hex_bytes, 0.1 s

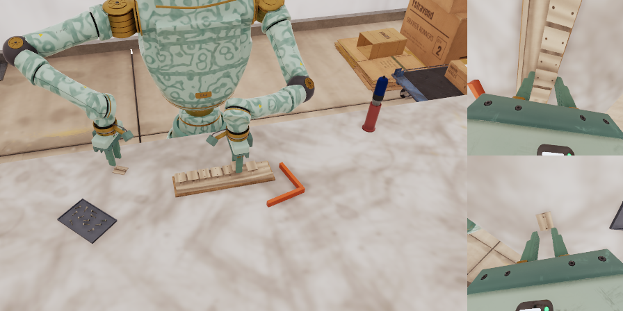R -381 901 936, 0 100 0, -28 0 -96, 26. L 13 908 920, 0 100 1, -23 -1 97, 40. Base. Camera 1711, 0 69 73, 100 0 0

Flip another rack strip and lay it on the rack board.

81480A88E8018017EAC497DC7FF831800800800BA1800800800
